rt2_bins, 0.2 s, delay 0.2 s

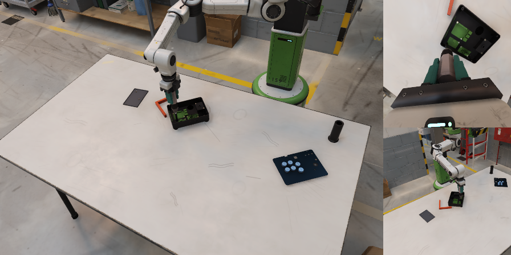R 798 -303 962, 0 0 -100, -99 11 0, 33. Base. Camera 1657 374 1897, -57 -39 -73, -48 87 -9

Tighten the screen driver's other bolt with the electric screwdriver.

0 127 129 123 128 128 128 255 128 128 128
